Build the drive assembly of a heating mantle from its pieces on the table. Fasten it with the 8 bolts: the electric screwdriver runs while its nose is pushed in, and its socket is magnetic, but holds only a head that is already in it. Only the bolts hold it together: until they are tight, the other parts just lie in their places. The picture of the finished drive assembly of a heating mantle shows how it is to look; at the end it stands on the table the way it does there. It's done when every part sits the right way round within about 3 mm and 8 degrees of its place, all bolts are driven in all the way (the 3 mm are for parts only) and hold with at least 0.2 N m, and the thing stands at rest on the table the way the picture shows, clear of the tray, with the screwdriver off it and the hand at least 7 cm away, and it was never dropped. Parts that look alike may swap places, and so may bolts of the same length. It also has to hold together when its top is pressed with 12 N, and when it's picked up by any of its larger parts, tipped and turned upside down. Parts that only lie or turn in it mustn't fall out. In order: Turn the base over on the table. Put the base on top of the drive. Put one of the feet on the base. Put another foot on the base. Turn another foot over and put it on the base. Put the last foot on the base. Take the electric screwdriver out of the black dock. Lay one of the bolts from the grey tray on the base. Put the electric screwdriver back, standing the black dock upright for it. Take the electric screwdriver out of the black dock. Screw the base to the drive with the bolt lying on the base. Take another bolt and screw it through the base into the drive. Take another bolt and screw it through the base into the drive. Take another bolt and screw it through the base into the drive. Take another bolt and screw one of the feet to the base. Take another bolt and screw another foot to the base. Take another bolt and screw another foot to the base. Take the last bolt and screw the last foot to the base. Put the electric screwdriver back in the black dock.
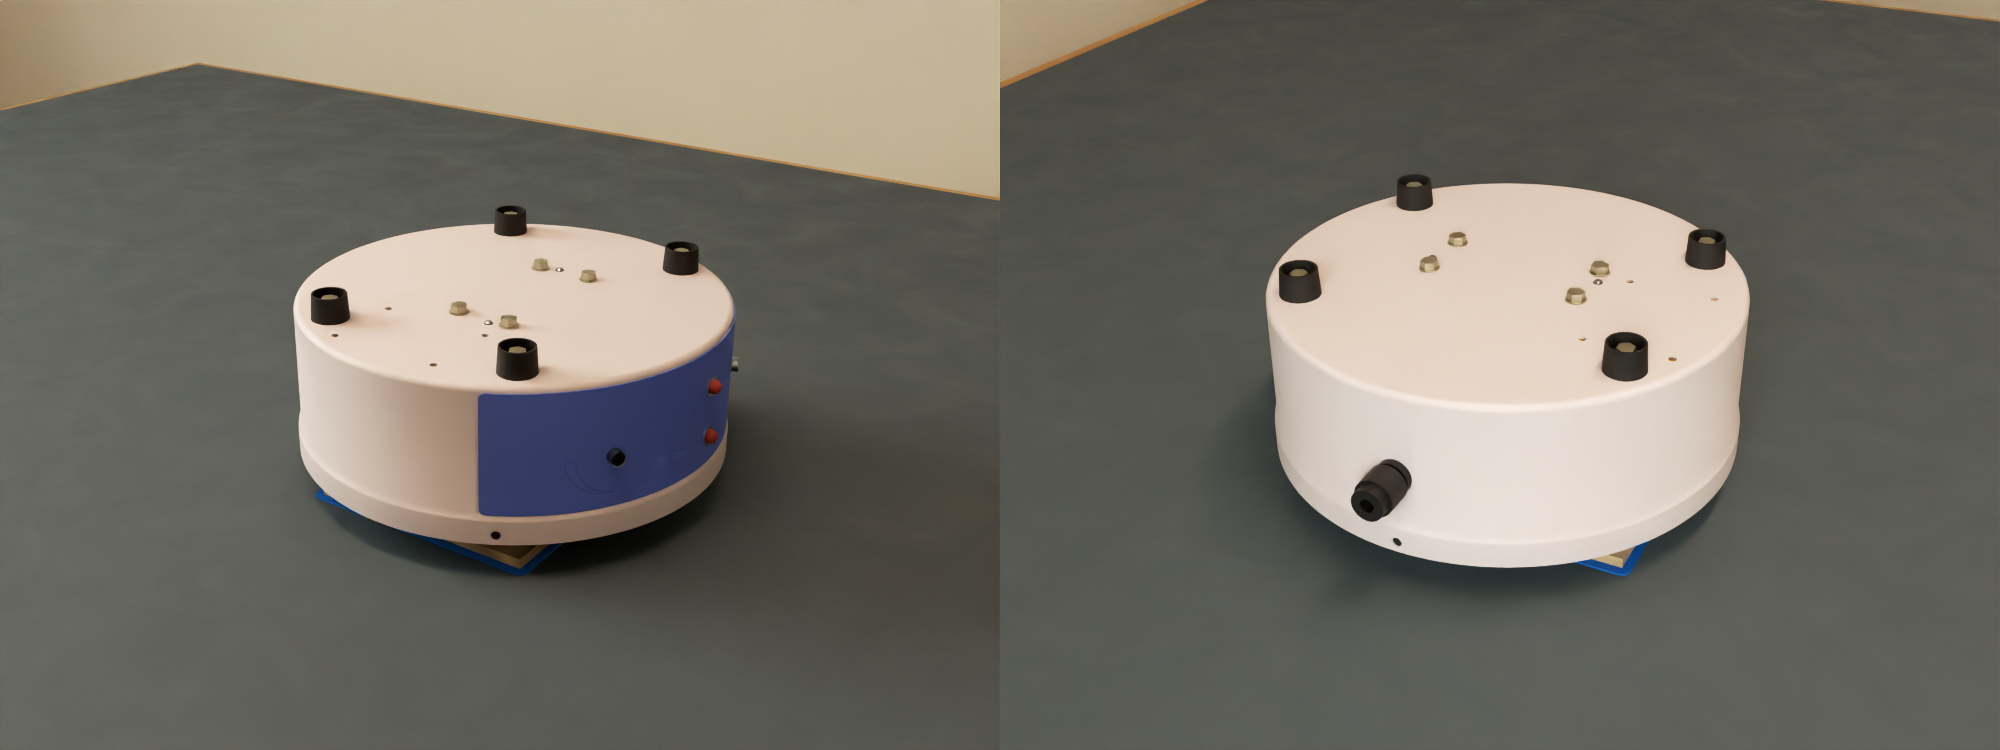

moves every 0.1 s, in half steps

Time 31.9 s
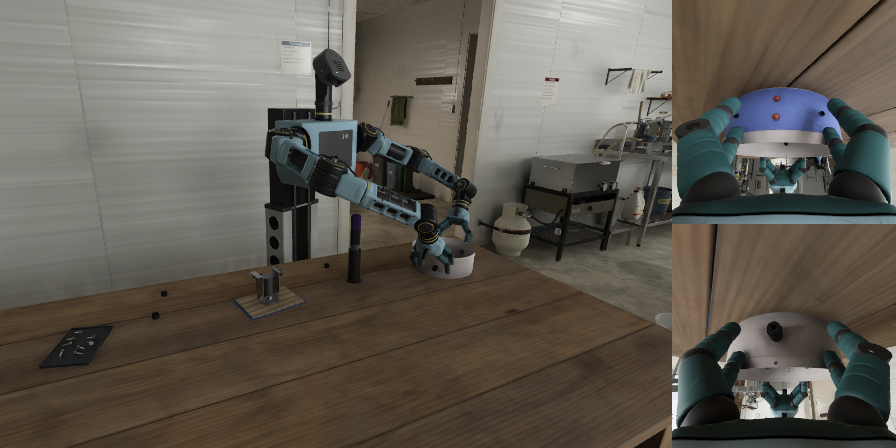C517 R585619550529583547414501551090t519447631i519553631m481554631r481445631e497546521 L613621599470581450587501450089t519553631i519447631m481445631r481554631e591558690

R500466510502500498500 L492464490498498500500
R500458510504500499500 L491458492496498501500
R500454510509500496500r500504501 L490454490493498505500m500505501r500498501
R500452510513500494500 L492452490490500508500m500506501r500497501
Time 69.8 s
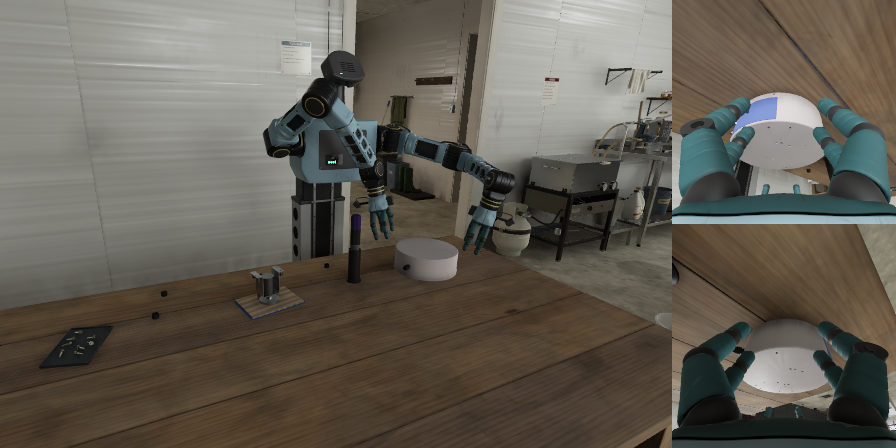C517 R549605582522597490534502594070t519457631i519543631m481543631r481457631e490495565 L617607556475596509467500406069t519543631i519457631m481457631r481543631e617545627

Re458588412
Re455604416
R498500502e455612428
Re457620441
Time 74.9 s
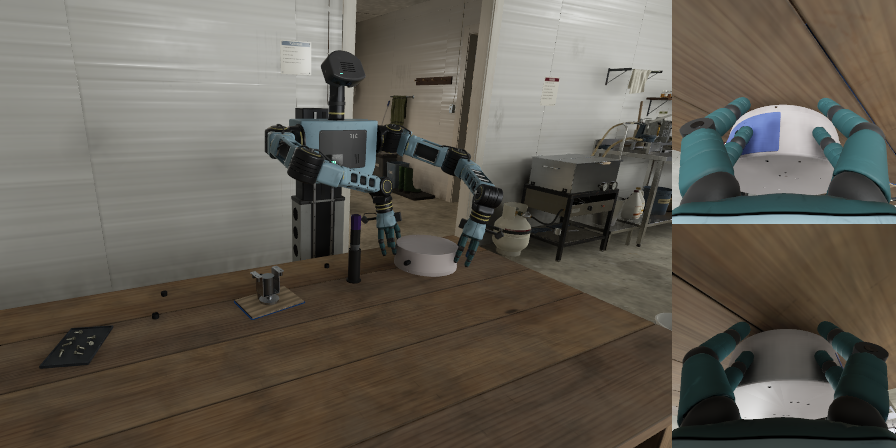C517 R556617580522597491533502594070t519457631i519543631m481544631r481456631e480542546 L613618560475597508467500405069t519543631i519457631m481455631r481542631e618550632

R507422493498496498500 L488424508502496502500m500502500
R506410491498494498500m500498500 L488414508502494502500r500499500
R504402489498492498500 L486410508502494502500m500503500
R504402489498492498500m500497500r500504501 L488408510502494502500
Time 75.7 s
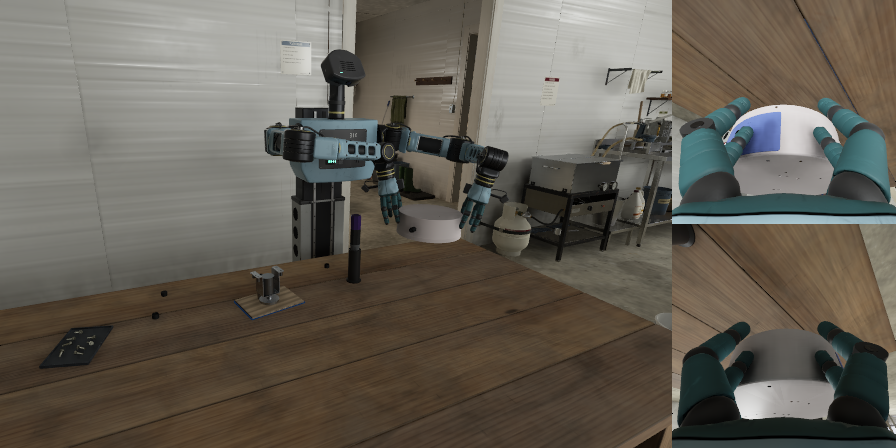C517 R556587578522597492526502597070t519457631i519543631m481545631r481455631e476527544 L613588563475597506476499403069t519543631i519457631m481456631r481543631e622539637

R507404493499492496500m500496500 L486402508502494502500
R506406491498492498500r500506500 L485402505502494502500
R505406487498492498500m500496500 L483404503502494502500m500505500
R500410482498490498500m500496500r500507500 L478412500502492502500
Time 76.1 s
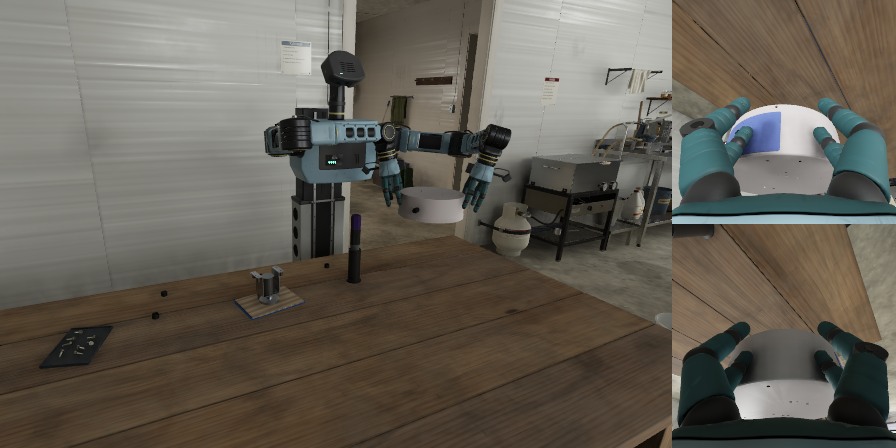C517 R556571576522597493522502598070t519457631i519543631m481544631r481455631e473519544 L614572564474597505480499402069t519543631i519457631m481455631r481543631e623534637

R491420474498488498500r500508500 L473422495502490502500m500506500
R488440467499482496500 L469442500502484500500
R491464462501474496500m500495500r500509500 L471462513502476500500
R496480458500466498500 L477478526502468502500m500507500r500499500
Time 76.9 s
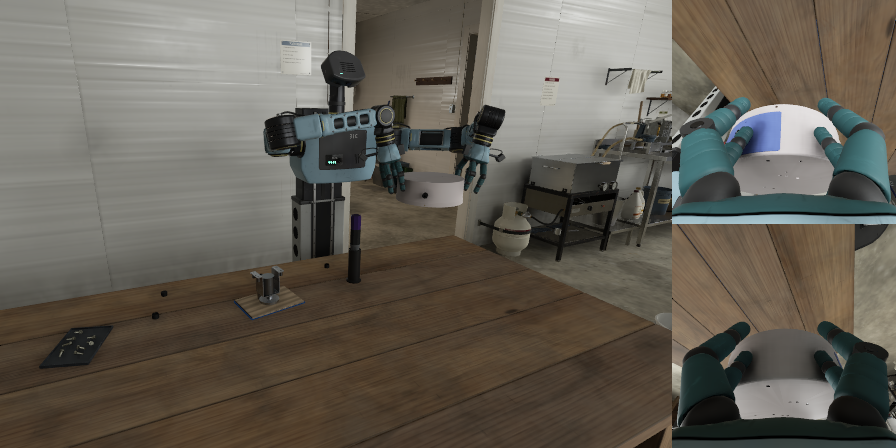C517 R552559563523597501490501599070t519457631i519543631m481544631r481454631e464519542 L611560570474597496512500401069t519543631i519457631m481456631r481544631e625531644

R506488458499460496500 L468490530502462502500
R508490461501460496500r500513499 L466490528502462502500r500497500
R512492460501460496500m500494500 L466490526499462504500m500508500
R514494462500460498500 L465490524499462504500m500509500
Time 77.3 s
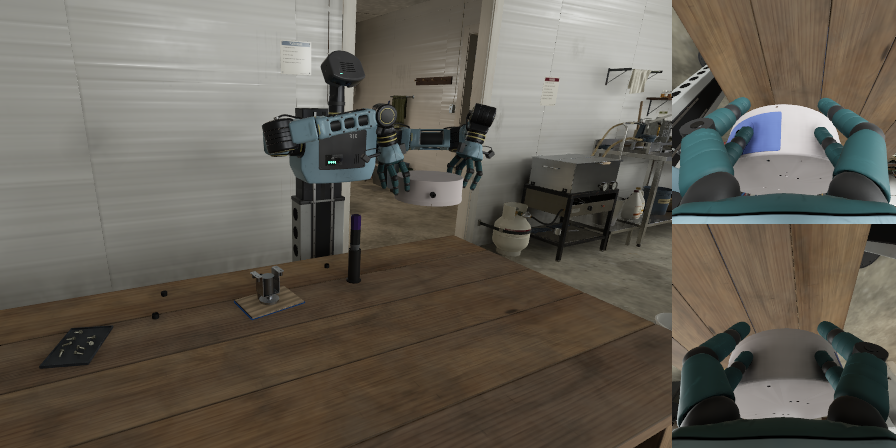C517 R552558556523597506470501595070t519457631i519543631m481544631r481455631e463521541 L608559575475597492532500405069t519543631i519457631m481456631r481544631e626531652

R515494464498460498500r500513500 L463490521500462502500r500496500
R517494467498460498500r500513500 L461490521500462502500
R516492469501460496500m500492500r500514500 L457490520500462502500e501490525
R516494471501460496500 L455492520500462502500m500510500
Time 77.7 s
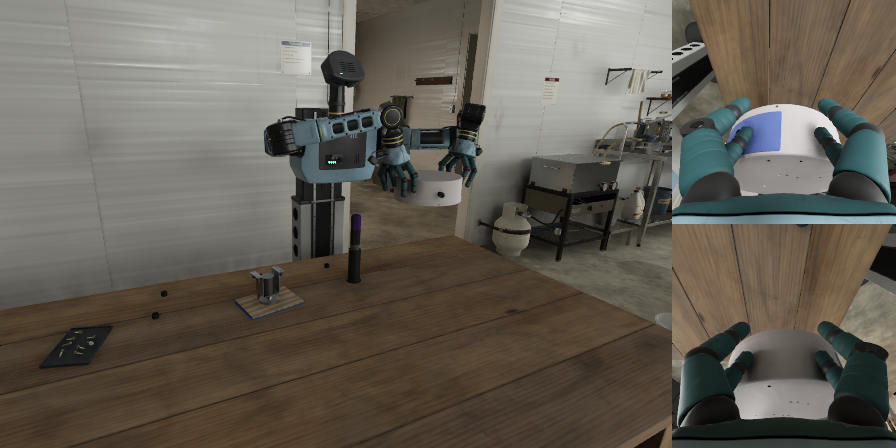C517 R553557548520597511449501586070t519457631i519543631m481545631r481455630e466522541 L604558579478596486553500415069t519543631i519457631m481456631r481544631e627530659

R518496473501460496500 L453494519500462502500r500495500
R519496473499460496500m500491501r500515501 L453496519500462502500
R521494476498460498500 L452494515500462502500
R523494476500460498500 L453494513500462502500m500511500
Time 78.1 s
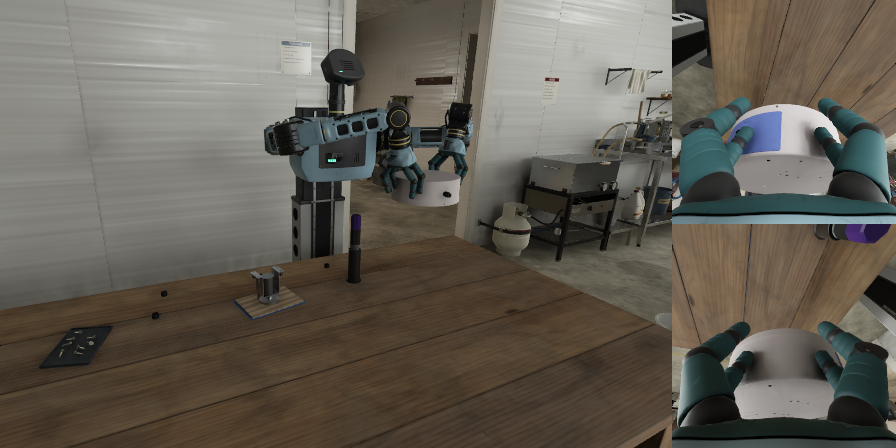C517 R556557541517597517428501570070t519457631i519543631m481545631r481456631e471522543 L597558584482596481573500431069t519543631i519457631m481456631r481544631e627529663

R525496478500460498500m500490500 L449494510498462502500r500494501
R524496482500464498500 L454496505498464502500
R518494489500470498500m500489500r500515499 L461494503498472502500
R513494498500480498500 L472494499500482502500m500511500r500493500
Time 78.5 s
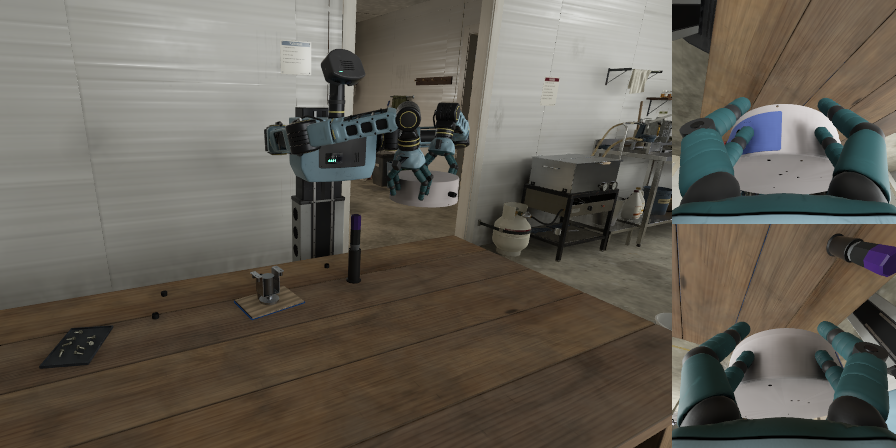C517 R559557536513597520415500553070t519457631i519543631m481545631r481456632e480522546 L590558587486596477585500448069t519543631i519457631m481456631r481545631e627529664

hold
Rm500488499 L489496494498496502500r500492500
R502496513500496498500 L491496494498498502500
L493496495
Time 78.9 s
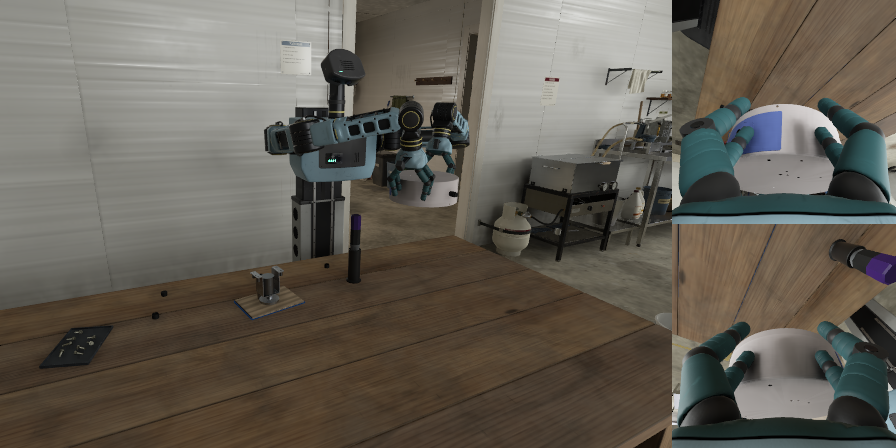C517 R560557535513597521413501550070t519457631i519543631m481545631r481457631e481521547 L588558587487596477587500451069t519543631i519457631m481456631r481545631e627528664

Rm500487499 Lr500491500
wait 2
Rm500486500 Lm500512500r500491500
Lr500490500
Rr500516498
hold
Rm500485499
Lr500489500
hold
Rr500516499
Rm500484499
Lr500488500
Lm500513500
Rr500517499
Rm500483499
Lm500513499
Lr500488500
Lr500487500
hold
Rm500482499 Lm500514499
Lr500487499
Rr500518500
hold
Rm500481499
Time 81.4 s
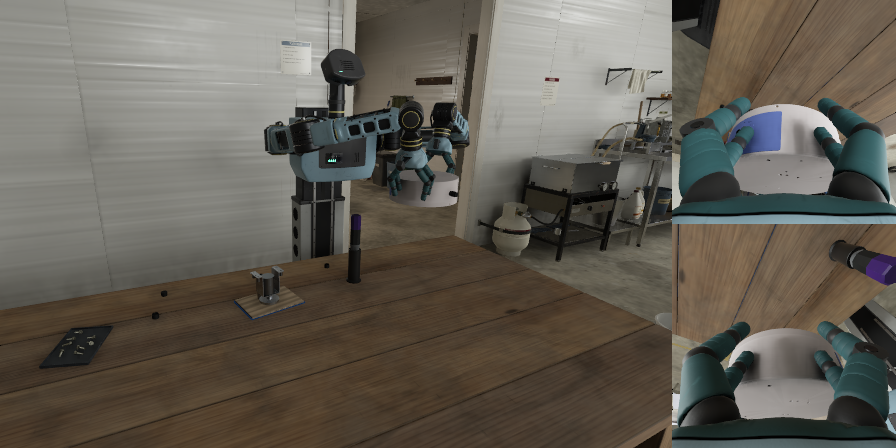C517 R560557535512597521413501550070t519457631i519543631m481544631r481456631e482521547 L588558587487596477588501452069t519543631i519457631m481456631r481544631e627528664

Lr500487500
R502496513500498498500r500519499 Lr500486500 B500499500
B500498500
B500497500
Rr500520499 Lm500515499 B500496500
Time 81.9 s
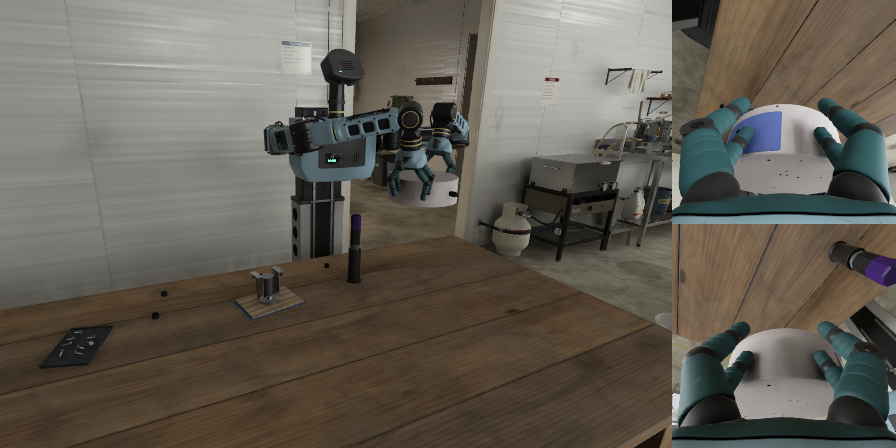C517 R559557534513597520413501549070t519457631i519543631m481544631r481456631e481521546 L588558587487596477588501452069t519543631i519457631m481456631r481544631e626528663

Rm500481499 B500494500
B500493500
Rr500520498 B500492500
Lr500485500 B500491500
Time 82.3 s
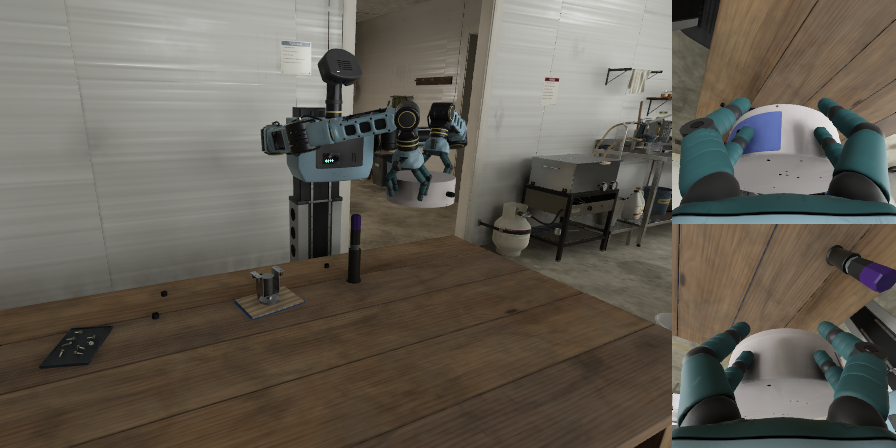C517 R557557533513597520413501550070t519457631i519543631m481544631r481456631e478521545 L585558585487596477588501452069t519543631i519457631m481456631r481544631e623528662

B500490500
Rr500520498 B500490500
Rm500480499 B500490500
R501496515r500520498 B500490500
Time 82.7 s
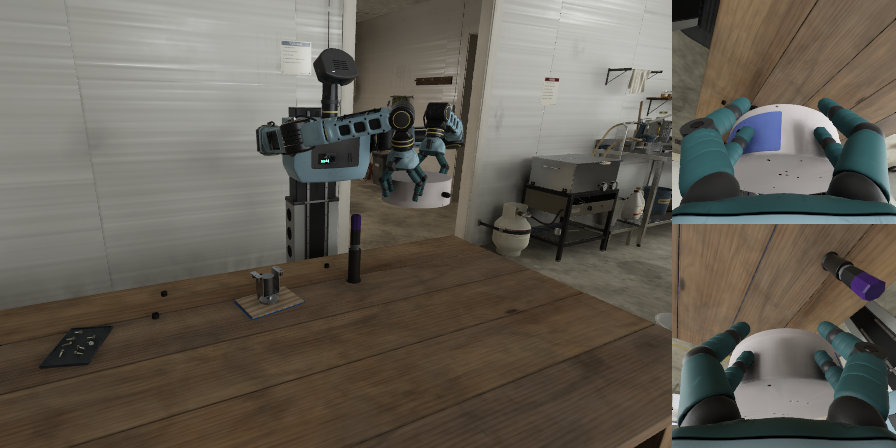C517 R553557532513597520413501550070t519457631i519543631m481544631r481456631e475521543 L582558584487596477588500452069t519543631i519457631m481456631r481544631e620528660

Lm500516499 B500489500
Rr500521498 B500489500
B500489500
Lr500485499 B500490500
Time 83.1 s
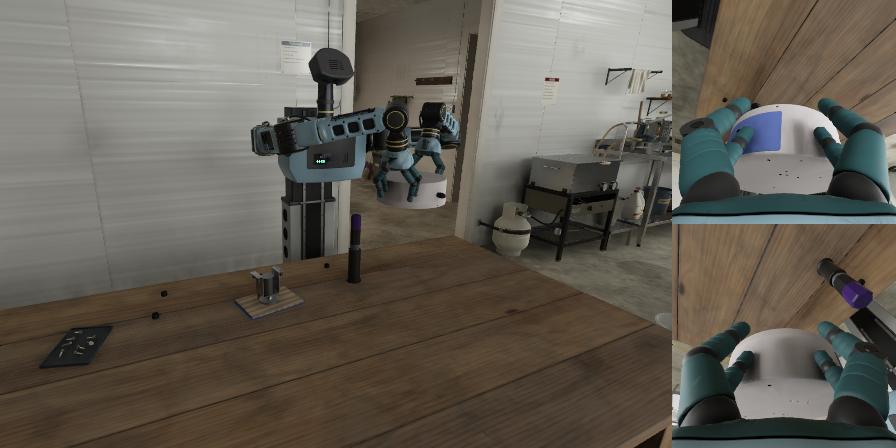C517 R549557529513597520413501550070t519457631i519543631m481544631r481456631e470521541 L577558582487596477588500452069t519543631i519457631m481456631r481544631e616528658

B500491500
Rm500479498 B500491500
Lr500484499 B500492500
B500493500
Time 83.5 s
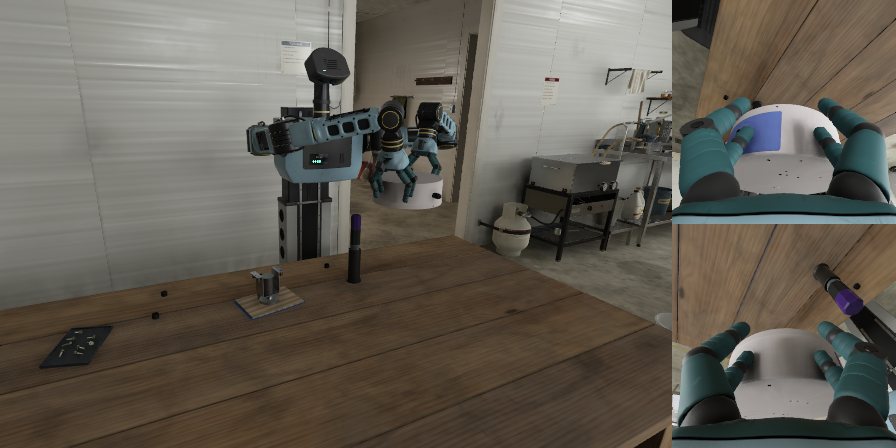C517 R546557528512597520413501550070t519457631i519543631m481544631r481456631e467521540 L574558580487596477588501452069t519543631i519457631m481456631r481543631e612528657

B500494500
Rr500521497 B500495500
Lm500517499 B500496500
hold
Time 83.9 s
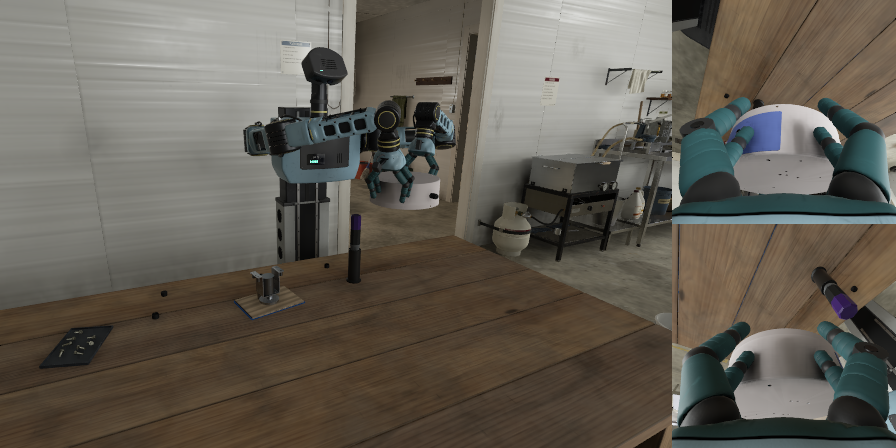C517 R543557527513597520413501550070t519457631i519543631m481544631r481457631e465521539 L572558579487596477588500452069t519543631i519457631m481456631r481543631e610528656

Rm500478498r500521498 B500499500
B500499500
B500498500
B500497500
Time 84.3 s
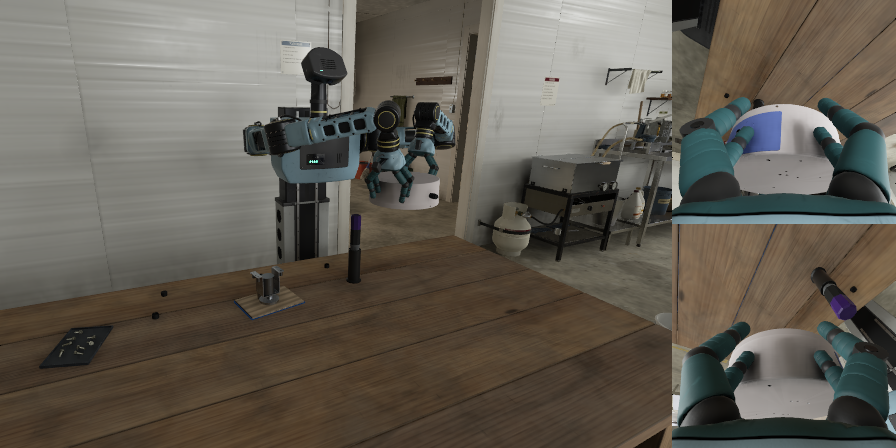C517 R543557527512597520413501550070t519457631i519543631m481544631r481457631e464521538 L572558579487596477588500452069t519543631i519457631m481456631r481543631e610528655

Rr500522498 B500496500
B500495500
B500493500
Rm500478497 Lm500518499 B500492500
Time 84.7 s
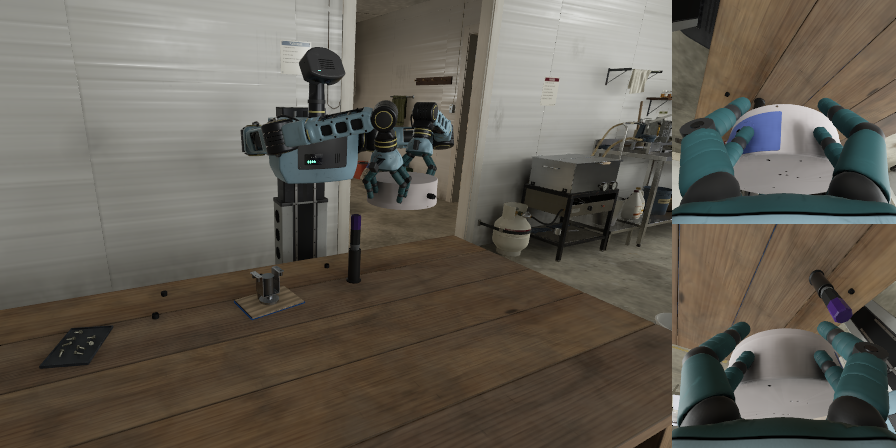C517 R541557526512597520413501550070t519457631i519543631m481544631r481457631e462521537 L570558578487596477587500452069t519543631i519457631m481456631r481543631e608528654

B500492500
Rm500477497 B500491500
B500490500
B500489500
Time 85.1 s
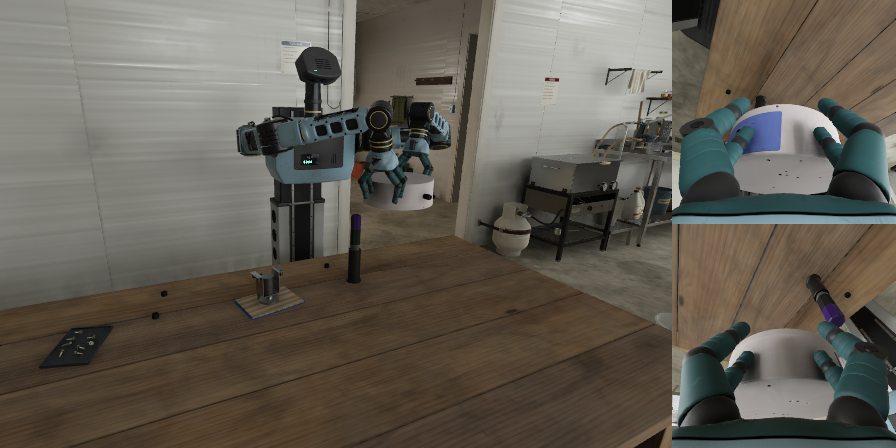C517 R538557524512597520413501550070t519457631i519543631m481543631r481457631e459521536 L567558576487596477588500452069t519543631i519457631m481456631r481543631e604528653

B500489500
B500489500
B500490500
B500490500
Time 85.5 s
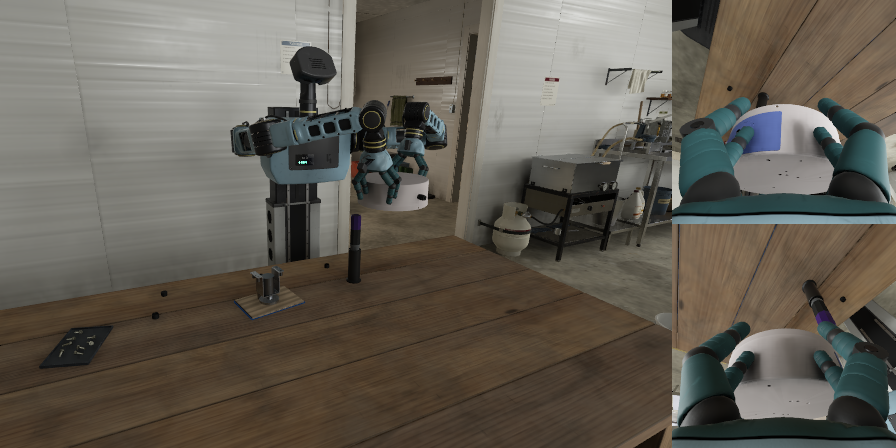C517 R533557522512597520413501550070t519457631i519543631m481543631r481457631e455521534 L562558574487596477588500452069t519543631i519457631m481456631r481543631e600528651

B500490500
B500490500
Rr500523499 Lm500519499r500483499 B500491500
B500491500
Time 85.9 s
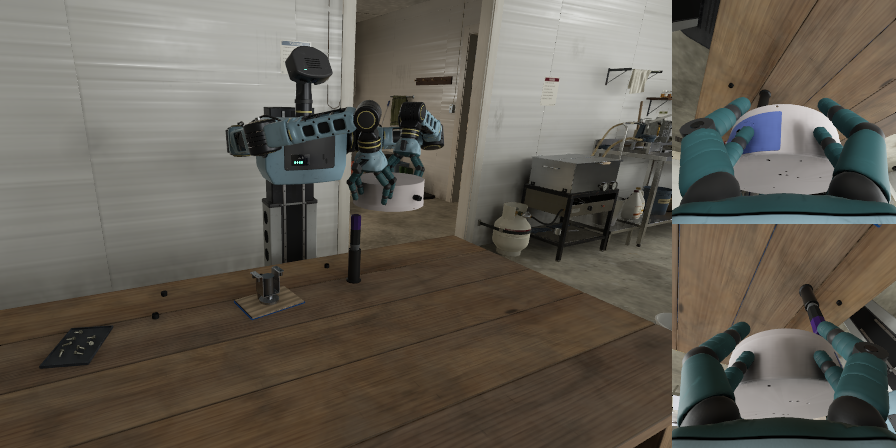C517 R530557520512597520413501549070t519457631i519543631m481543631r481456631e451521532 L558558572487596477588500452069t519543631i519457631m481457631r481543631e597528649

B500492500
Rr500523498 B500494500
B500495500
B500496500
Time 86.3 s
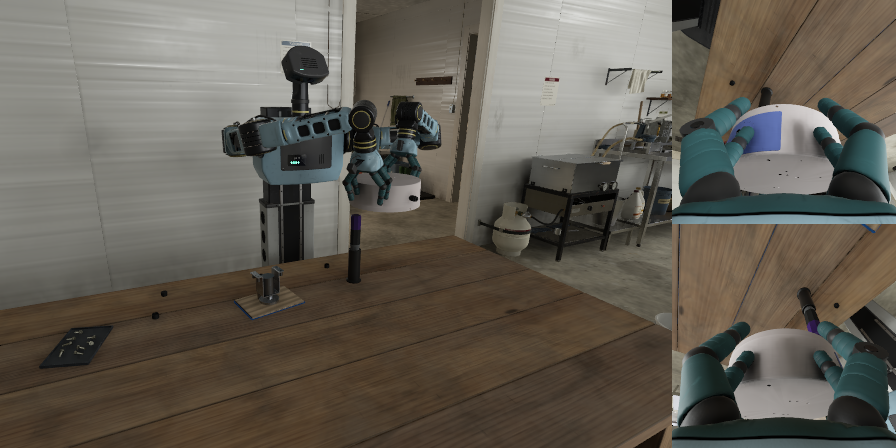C517 R527557519513597520413501550070t519457631i519543631m481543631r481456631e449521531 L556558571487596477588501452069t519543631i519457631m481457631r481543631e594528648

B500497500
Rm500477498
Rr500524497
B500499500
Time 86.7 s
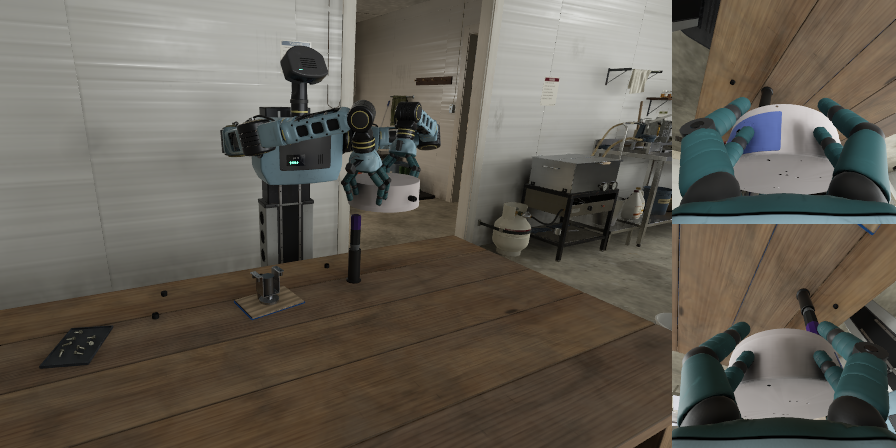C517 R526557518513597520413501550070t519457631i519543631m481543631r481456631e448521530 L555558571487596477588501452069t519543631i519457631m481457631r481543631e593528647

B500497500
B500496500
B500495500
Lm500519499 B500494500
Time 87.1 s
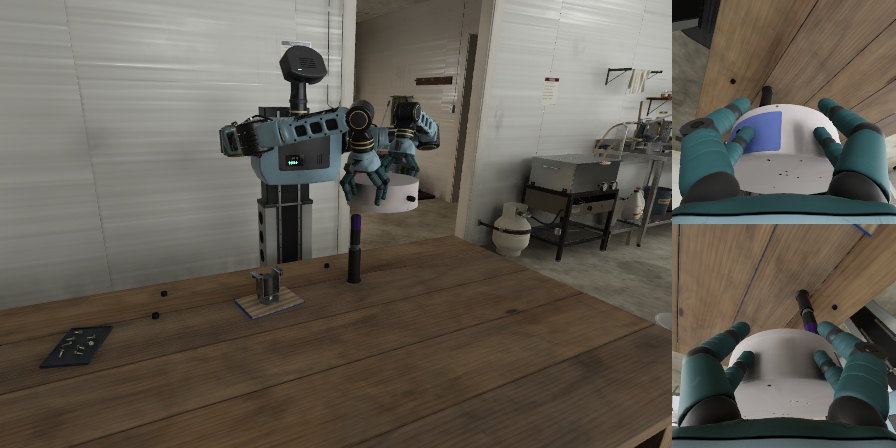C517 R525557518513597520413501550070t519457631i519543631m481543631r481457631e447521530 L554558570487596477587501452069t519543631i519457631m481457631r481543631e592528647

B500492500
B500492500
B500491500
B500490500
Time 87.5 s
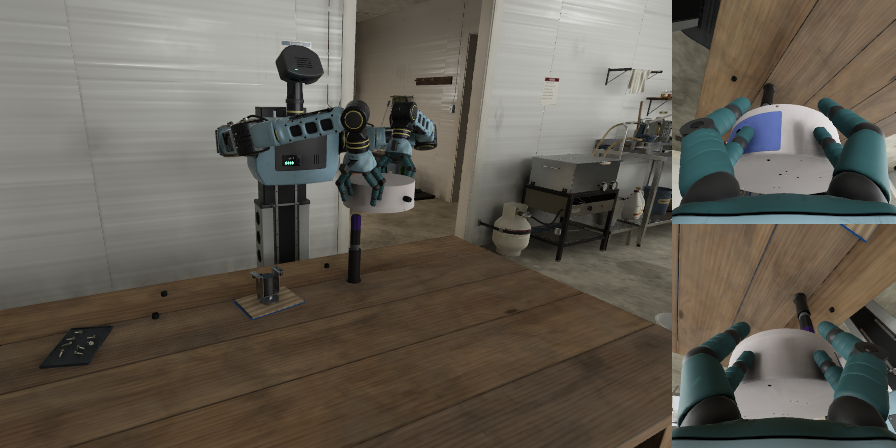C517 R522557516513597520413501550070t519457631i519543631m481543631r481457631e443521528 L551558569487596477587501452069t519543631i519457631m481457631r481543631e589528645

B500489500
B500490500
B500490500
Rr500523496 B500489500
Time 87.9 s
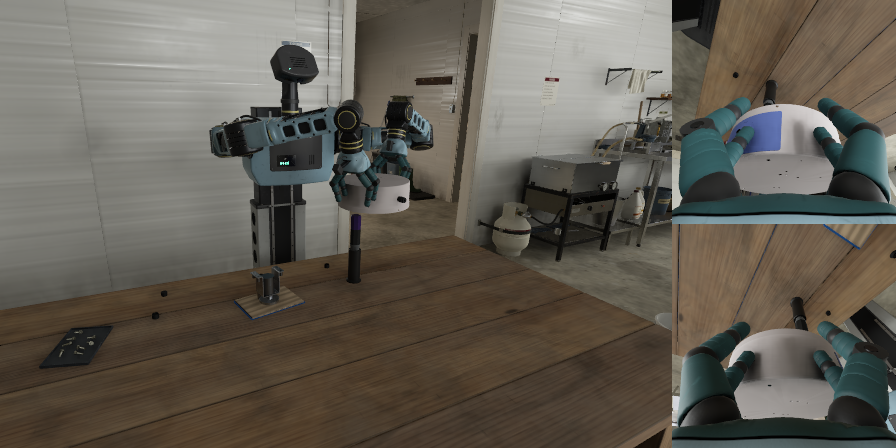C517 R518557514513597520413501550070t519457631i519543631m481543631r481457631e440521526 L547558567487596477587501452069t519543631i519457631m481457631r481543631e585528643

B500489500
Lm500520498 B500490500
Rr500523497 B500490500
Lr500482499 B500490500
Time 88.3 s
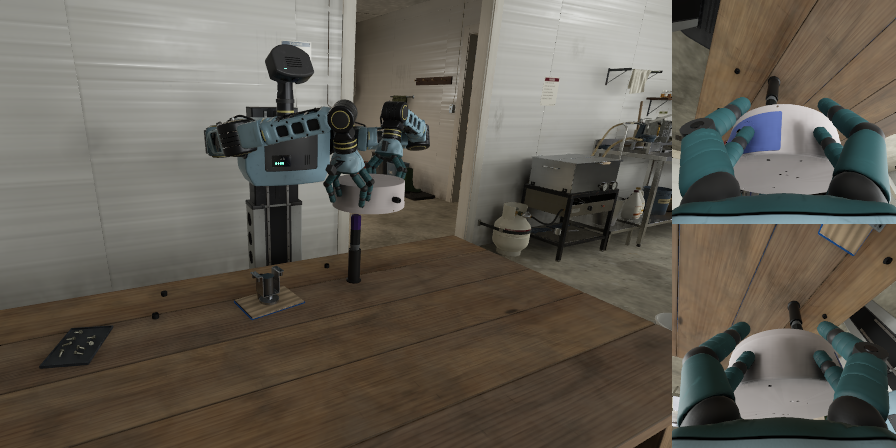C517 R514557512512597520413501549070t519457631i519543631m481543631r481457631e436521524 L543558565487596477587500451069t519543631i519457631m481457631r481543631e581528641

B500491500
B500493500
B500494500
B500495500
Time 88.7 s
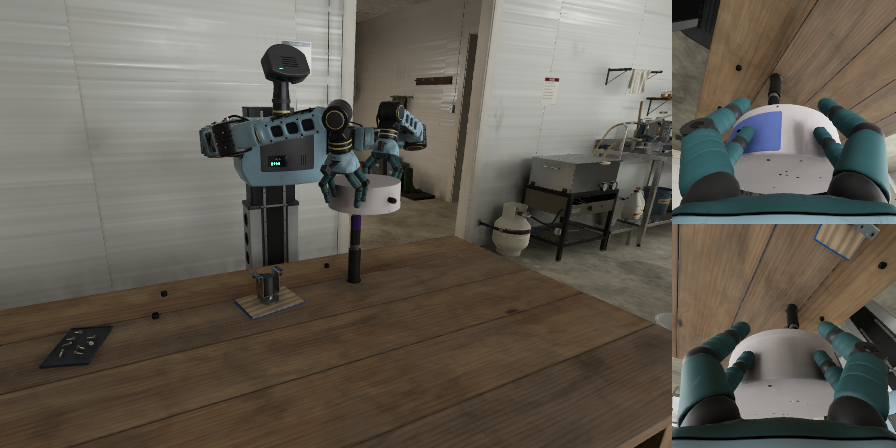C517 R511557511512597520413501549070t519457631i519543631m481543631r481457631e433521523 L540558563487596477587500451069t519543631i519457631m481457631r481543631e578528640

Rr500523498 B500495500
hold
B500498500
hold
